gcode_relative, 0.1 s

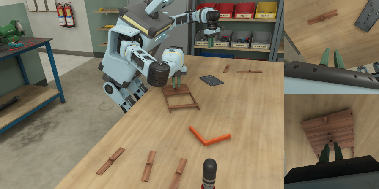R 324 -130 51, 0 0 -100, 86 51 0, 17. L 429 330 170, 0 0 -100, -51 -86 0, 17. Base. Camera 735 -1336 674, -42 78 -47, 90 44 -7

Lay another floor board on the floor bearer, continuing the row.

T1 G91 G1 X0.0 Y-0.1 Z22.3
